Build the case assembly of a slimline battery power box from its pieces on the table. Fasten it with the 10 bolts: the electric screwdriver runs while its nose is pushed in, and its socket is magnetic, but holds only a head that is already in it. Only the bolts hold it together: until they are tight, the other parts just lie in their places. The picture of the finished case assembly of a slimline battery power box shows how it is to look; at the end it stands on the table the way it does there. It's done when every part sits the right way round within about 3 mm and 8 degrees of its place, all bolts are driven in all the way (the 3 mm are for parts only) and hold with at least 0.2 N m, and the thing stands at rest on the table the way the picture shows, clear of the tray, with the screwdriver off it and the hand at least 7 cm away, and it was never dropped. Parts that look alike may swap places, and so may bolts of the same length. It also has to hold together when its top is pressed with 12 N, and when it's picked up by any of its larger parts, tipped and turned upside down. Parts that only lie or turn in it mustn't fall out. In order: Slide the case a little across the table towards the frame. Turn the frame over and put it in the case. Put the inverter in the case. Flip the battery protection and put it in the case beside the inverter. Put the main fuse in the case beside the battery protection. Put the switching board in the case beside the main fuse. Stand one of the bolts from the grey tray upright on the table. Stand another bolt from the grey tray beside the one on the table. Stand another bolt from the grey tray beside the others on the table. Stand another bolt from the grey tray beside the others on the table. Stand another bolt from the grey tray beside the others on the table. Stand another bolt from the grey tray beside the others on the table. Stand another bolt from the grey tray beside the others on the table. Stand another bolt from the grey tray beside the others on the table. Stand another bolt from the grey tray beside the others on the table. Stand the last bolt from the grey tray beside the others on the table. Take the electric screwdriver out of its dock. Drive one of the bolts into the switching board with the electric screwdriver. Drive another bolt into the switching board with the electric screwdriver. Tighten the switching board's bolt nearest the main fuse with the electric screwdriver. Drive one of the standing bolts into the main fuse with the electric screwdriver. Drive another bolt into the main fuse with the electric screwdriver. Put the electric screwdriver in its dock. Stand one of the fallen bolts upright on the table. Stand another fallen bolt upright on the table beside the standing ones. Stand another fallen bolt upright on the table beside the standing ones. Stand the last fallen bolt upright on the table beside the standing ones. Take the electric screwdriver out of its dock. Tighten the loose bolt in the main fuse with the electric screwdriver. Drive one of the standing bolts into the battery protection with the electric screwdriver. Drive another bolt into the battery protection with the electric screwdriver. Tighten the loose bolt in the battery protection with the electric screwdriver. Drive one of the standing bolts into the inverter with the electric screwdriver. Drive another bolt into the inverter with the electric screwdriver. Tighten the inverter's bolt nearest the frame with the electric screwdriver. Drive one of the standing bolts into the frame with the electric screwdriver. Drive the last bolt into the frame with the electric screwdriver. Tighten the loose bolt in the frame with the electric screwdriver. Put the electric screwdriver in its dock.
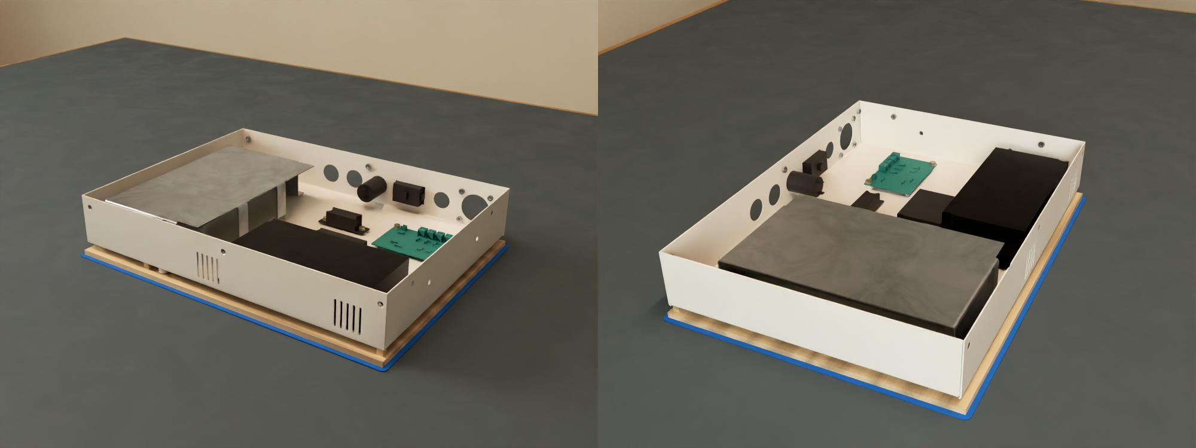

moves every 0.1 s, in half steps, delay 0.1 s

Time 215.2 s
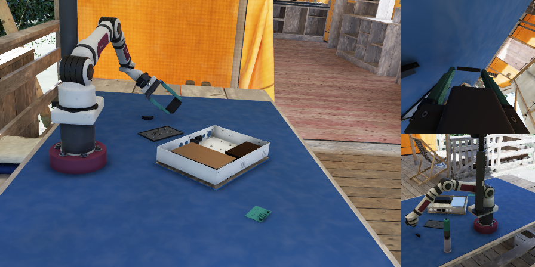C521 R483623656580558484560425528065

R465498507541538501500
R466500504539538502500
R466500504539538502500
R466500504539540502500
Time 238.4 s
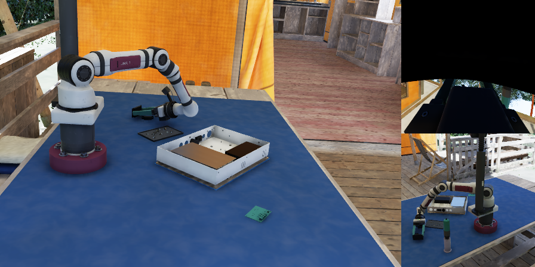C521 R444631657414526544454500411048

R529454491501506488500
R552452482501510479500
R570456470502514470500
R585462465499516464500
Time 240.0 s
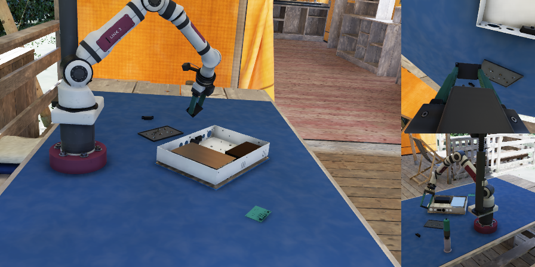C521 R507614615491589545444533424048

R557506414467508476500
R556510412466508477500
R553512407465508480500
R547514403464508483500
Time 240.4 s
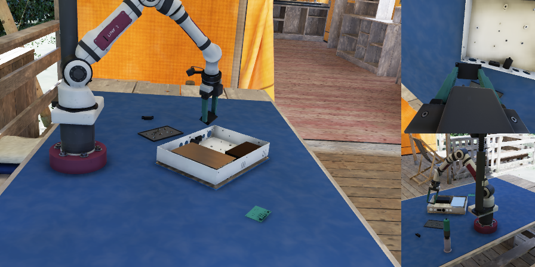C521 R519615596509597524444525421048

R544520403463508485500
R539530401462508488500
R532538409463508490500
R521546428469506493500
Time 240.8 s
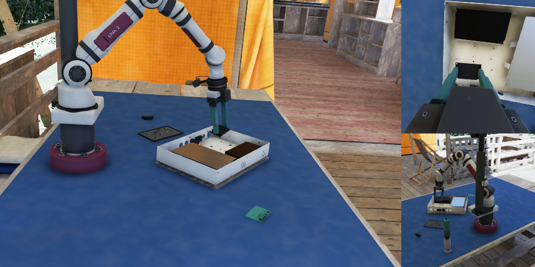C521 R527619577519598501442512419048

R513548451480504497500
R507540474490502498500
R503528492
R500514500
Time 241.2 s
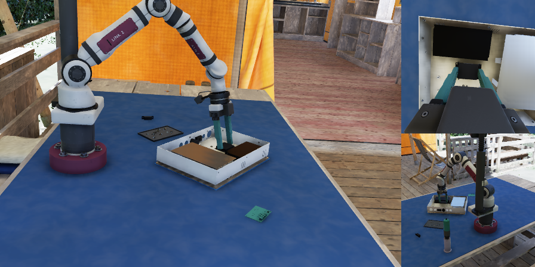C521 R530629566521597486440501420048

hold
hold
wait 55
R499504498
R499512498498502501500
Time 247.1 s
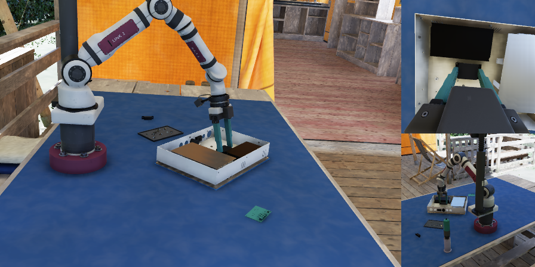C521 R530631566521597485440501420048

R500514500
R500512500
hold
R500502500
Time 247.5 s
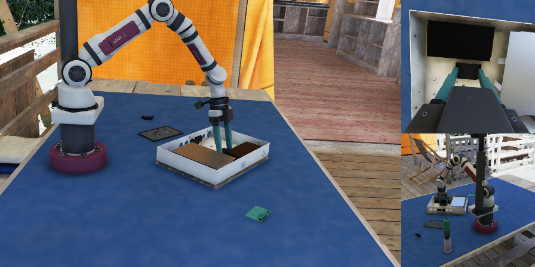C521 R530633566521597484439500421048

hold
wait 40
R500502500500500500515
R500502500500500500510
hold
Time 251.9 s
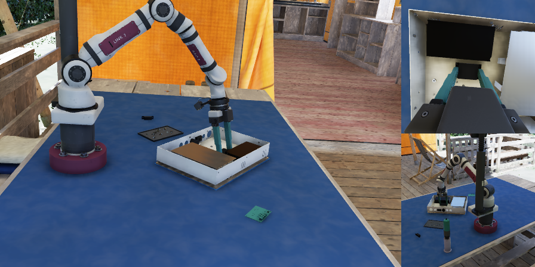C521 R530634566521597484439500421058

hold
hold
hold
R500498500
R500494500
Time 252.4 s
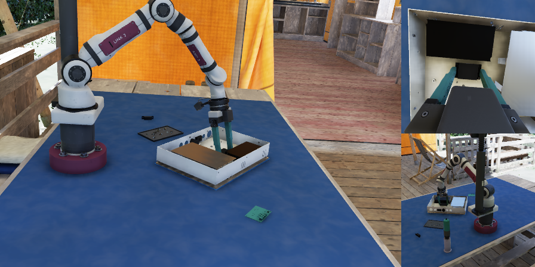C521 R530634566521597484439500421058

R498490501
R495484503
R495480503
R496486502
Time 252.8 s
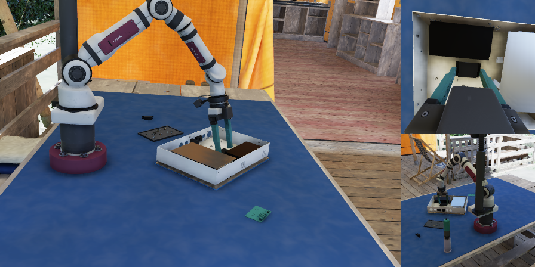C521 R529631566521597484439500421058

hold
hold
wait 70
R500498500
R501490502
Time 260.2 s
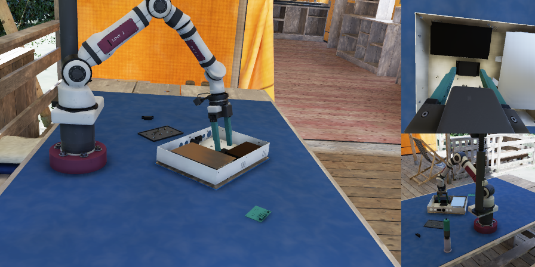C521 R529630566521597484439500421058

R498478505501500502500
R496464513501502506500
R490456532506502515494
R479458559512504528500
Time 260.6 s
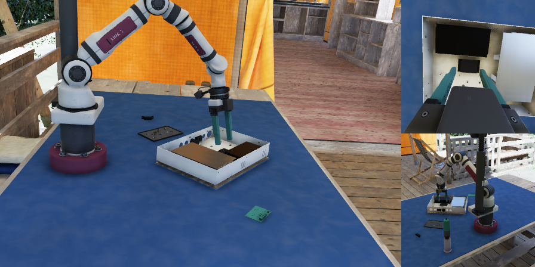C521 R528622570515598486438498422058

R469466579516506539500
R460474588520506543494
R453482592525506543494
R451488591528508544500
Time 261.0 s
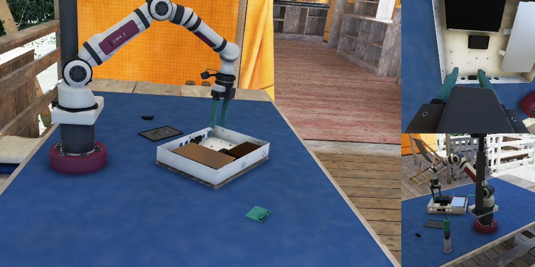C521 R521616586489599497436491424046

R450494589528508544500
R446498587530510541500
R440500583531514538500
R434502582532516535500
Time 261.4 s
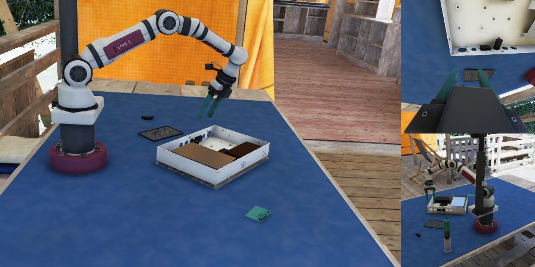C521 R510615605460590518434486426046

R432506581533516533500
R432506576533520528500
R429506571531522525500
R425510568531524520500
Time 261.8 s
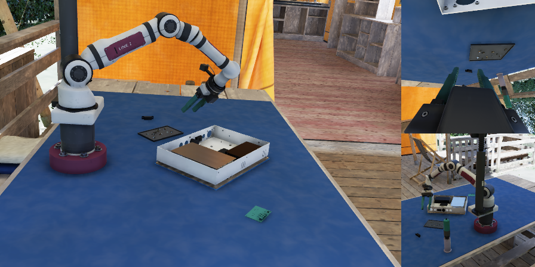C521 R493616624446570547427488433046

R423514565530528518500
R424518558527530513500
R426520552524530508500
R426522548521530505500
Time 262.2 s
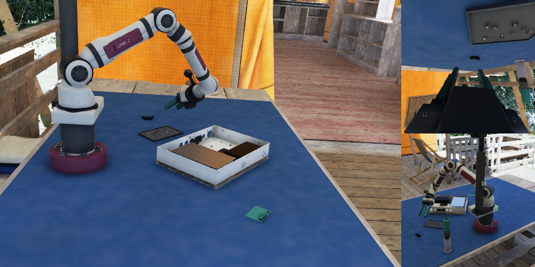C521 R478618636451554568417492445046

R426528541517528502500
R427536533513528500500
R433544524510526497500
R445552515507522496500
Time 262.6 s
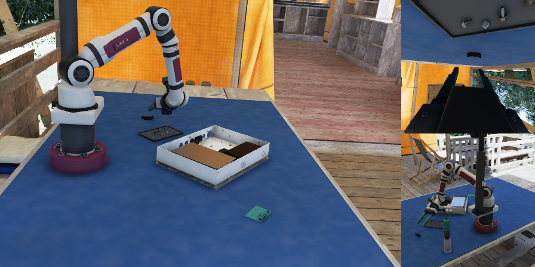C521 R462625646466544583407497464046

R461548511504516495500
R477534512
R490518512
R497506506
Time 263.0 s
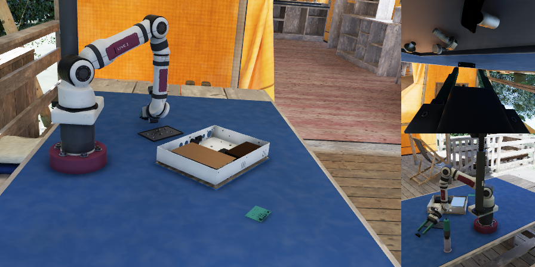C521 R455633649476542587404501473046

hold
hold
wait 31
R501502502
R503508510500502500500
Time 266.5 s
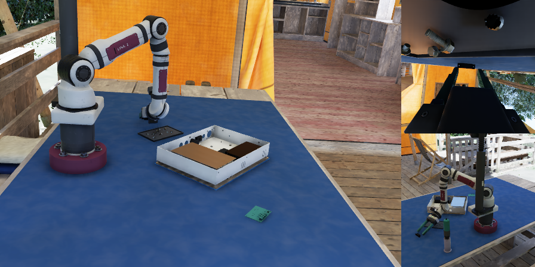C521 R455634650475542587404501473046

R505512518
R502512517
R498508513
R497504506
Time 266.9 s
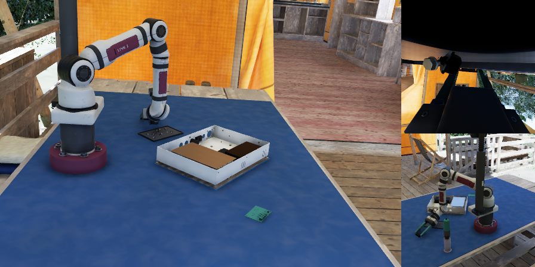C521 R455636653476542587404500473046

R499500503
hold
R500500500500502500496
hold
hold
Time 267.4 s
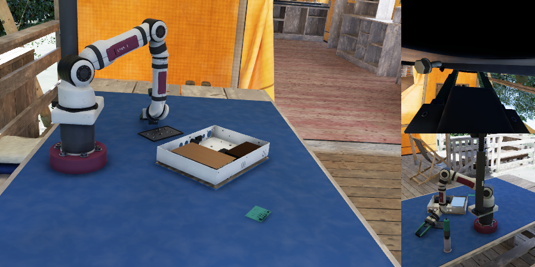C521 R455636653477542587403501474046

R500500500500500500496
hold
R500500500500500500496
hold
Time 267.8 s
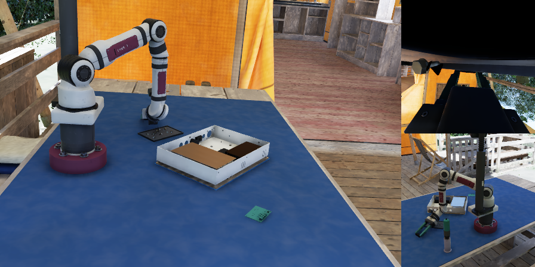C521 R455636653477542588403501474038

R500500500500500500496
hold
R500500500500500500496
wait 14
R500494500
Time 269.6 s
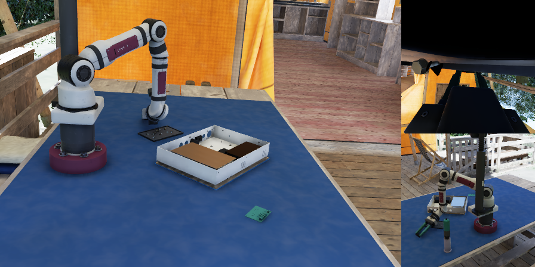C521 R455636653477542588403501474032

R500488500
R500484500
R502478499498498501500
R512464496497494504500
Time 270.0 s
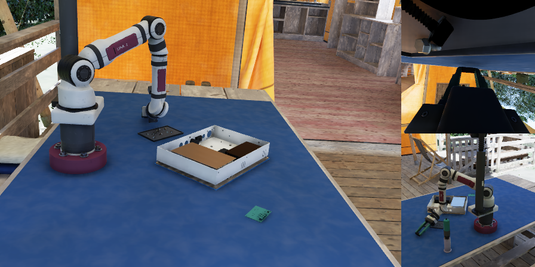C521 R455633653477543587403500474032

R520452492497488506500
R532454483491480509500
R542460473486476512500
R549468468483474511500
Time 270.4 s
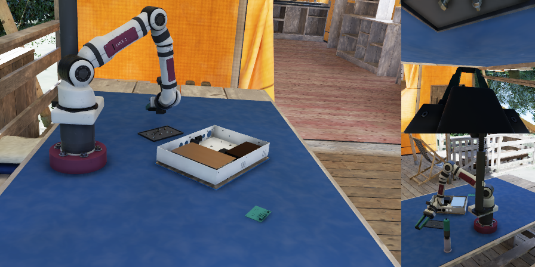C521 R460624650465546582407493464032

R551476464480472508500
R552482462476470506500
R554484456473470505500
R557484450469470501500
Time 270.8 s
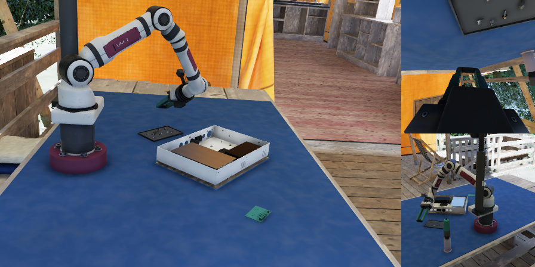C521 R473618640444557560419479445032

R561484443464468496500
R564488437461468491500
R566492432459470486500
R562494429458472479500
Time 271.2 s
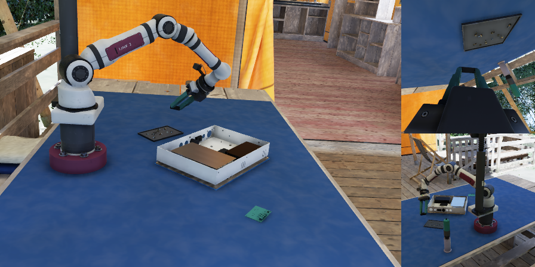C521 R486616628438572532430468437032

R559496427458474472500
R555498424462474466500
R553500420464476462500
R550502418469478458500
